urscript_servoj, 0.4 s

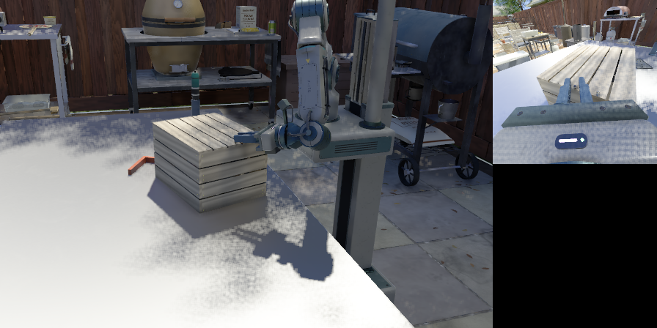R joints -54 49 11 101 -75 96 -27, 451 303 212, 69 -70 -19, -71 -70 1, 15. Torso joints 527. Base. Camera 855 1555 662, -30 -88 -37, -95 31 2
servoj([-0.9453, 0.8637, 0.1979, 1.7679, -1.3082, 1.6788, -0.4634])
rq_move(220)
set_torso([0.527])
set_base([0.000, 0.000, 0.0000])

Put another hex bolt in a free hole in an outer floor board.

servoj([-0.9102, 0.7865, 0.2183, 1.7866, -1.1833, 1.6938, -0.4608])
rq_move(224)
set_base([0.000, 0.000, -0.0003])
